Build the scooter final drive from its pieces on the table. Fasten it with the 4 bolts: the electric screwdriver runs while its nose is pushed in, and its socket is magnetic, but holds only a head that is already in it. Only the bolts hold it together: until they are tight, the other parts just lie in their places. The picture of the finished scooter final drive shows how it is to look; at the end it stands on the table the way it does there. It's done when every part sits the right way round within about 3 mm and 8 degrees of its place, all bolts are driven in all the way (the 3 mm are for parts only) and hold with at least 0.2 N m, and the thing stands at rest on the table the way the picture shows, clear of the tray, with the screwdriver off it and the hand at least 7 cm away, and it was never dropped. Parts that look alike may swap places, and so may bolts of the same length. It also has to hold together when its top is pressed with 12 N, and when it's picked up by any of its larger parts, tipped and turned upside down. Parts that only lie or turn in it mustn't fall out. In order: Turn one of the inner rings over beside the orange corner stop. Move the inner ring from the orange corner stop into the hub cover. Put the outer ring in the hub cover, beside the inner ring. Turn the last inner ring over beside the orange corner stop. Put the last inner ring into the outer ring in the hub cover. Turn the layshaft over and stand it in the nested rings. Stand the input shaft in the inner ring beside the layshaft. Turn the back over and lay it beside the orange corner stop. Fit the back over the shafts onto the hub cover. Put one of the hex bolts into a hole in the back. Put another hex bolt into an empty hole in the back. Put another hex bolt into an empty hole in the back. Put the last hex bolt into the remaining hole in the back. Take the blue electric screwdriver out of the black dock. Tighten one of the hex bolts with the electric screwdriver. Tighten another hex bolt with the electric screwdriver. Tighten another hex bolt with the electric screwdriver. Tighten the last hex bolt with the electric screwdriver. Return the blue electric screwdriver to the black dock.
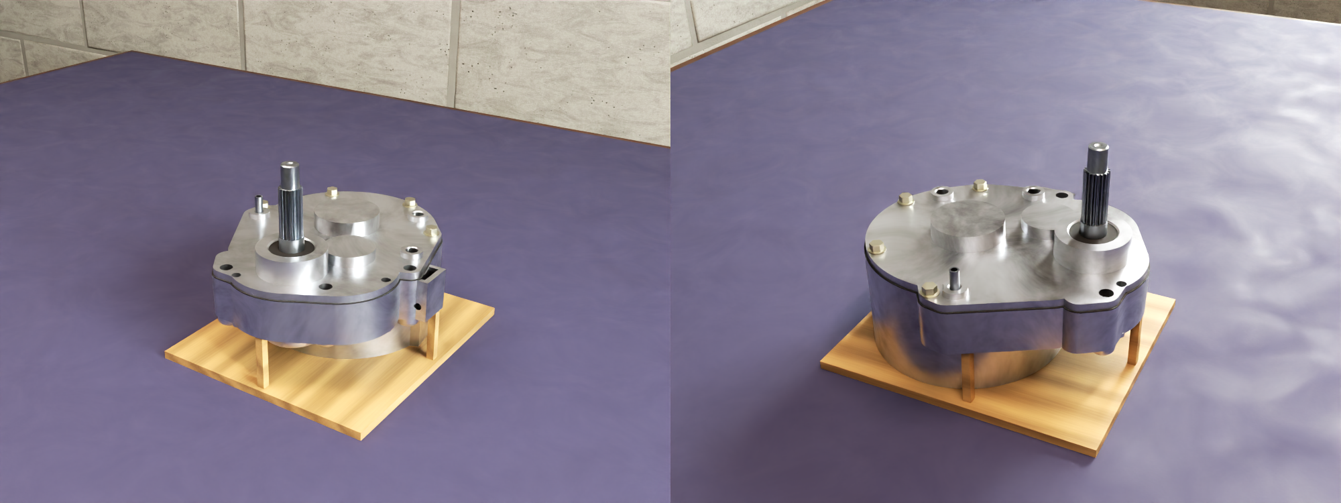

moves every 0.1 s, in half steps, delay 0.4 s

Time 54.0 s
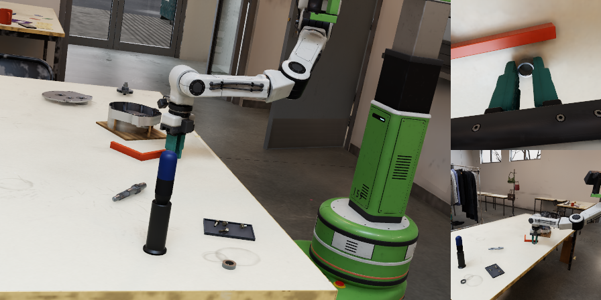C516 R483635692500600500563500578021e561567718

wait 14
R501498502
R501490502
R499478502
R497456505
R495434510500502500500
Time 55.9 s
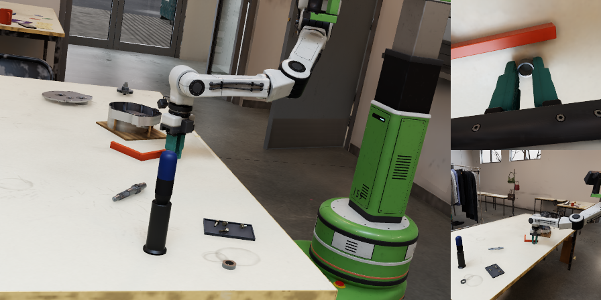C516 R483635692500600500563500578021e561567717

R489418520e500462485
R484408532500504500500
R478414546500504500500
R472426562500506500500
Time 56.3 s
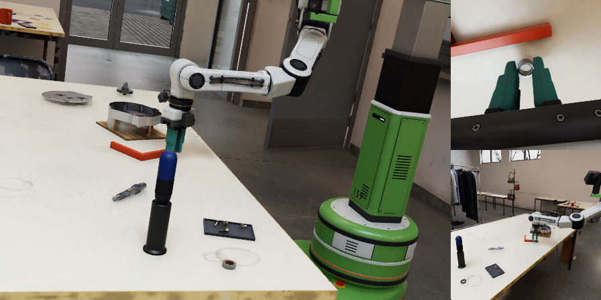C516 R482627693500600499564501577021e562564716

R462448577499508498505
R454464588499508498500e457484508
R450482595502508499500
R449494598502508499500
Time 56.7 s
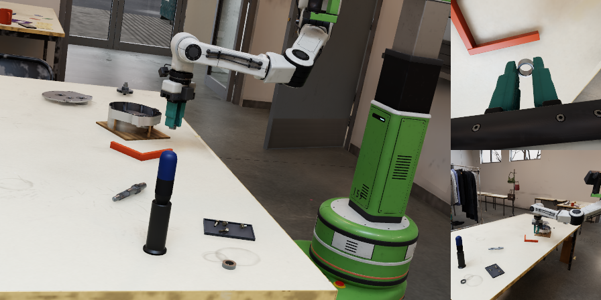C516 R478610703499600499566501575021e559557714

R449506598500508500500e445506526
R450518595500508500500
R456526585501508502500
R461532576501508502500
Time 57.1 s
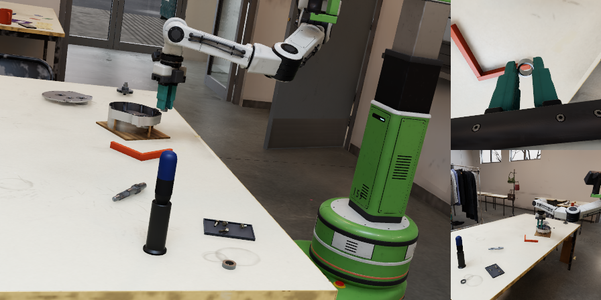C516 R467605722500600499570500571021e549556717

R472528556
R483522536500504500500e480504516
R492512517
hold
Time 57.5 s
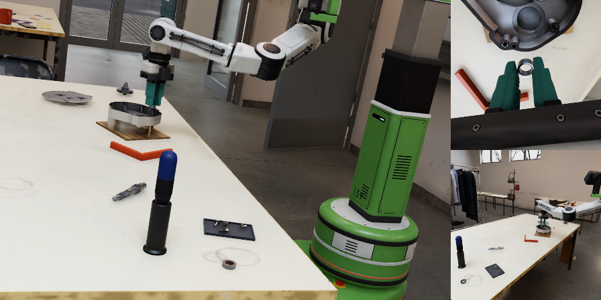C516 R459609738500600499574501568021e541558722

hold
R500498500
hold
hold
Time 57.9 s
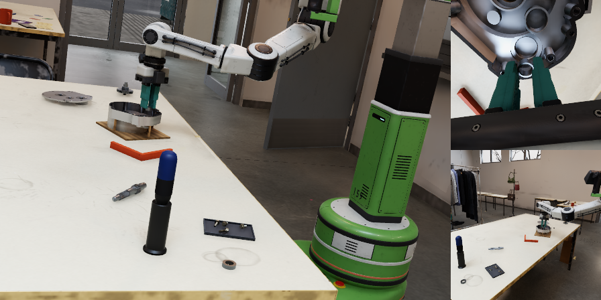C516 R456613745500600499575501566020e536559726

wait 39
R500500500
R500502500
R498504501
R498506501
R499508502
R499510502
